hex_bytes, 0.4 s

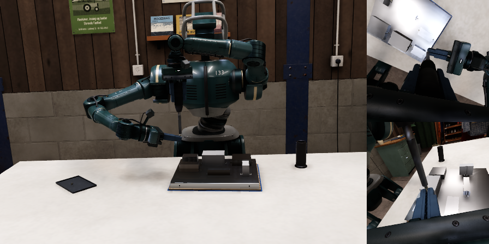R -39 375 1416, 93 27 25, 25 0 -97, 2. L -30 218 1419, 0 100 0, -98 0 -18, 32. Base. Camera 1279, -1 21 98, 100 5 0

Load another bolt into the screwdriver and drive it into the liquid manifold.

8418017E1778800829FF28067FE8037FF8007E5DCB800800800
